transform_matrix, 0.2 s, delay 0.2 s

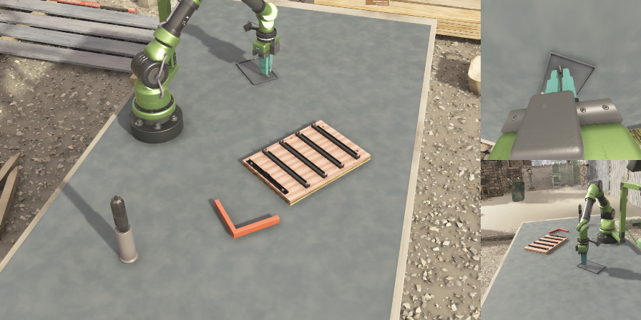R 257 371 28, 0 0 -100, -32 -95 0, 10. Camera 716 -1380 1203, -23 71 -66, 96 29 -2
matrix: 0.948 -0.319 -0.001 0.257 -0.319 -0.948 -0.004 0.371 0.000 0.004 -1.000 0.028; gripper: 0.010

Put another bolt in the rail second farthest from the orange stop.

matrix: 0.951 -0.308 -0.001 0.248 -0.308 -0.951 -0.004 0.374 0.000 0.004 -1.000 0.018
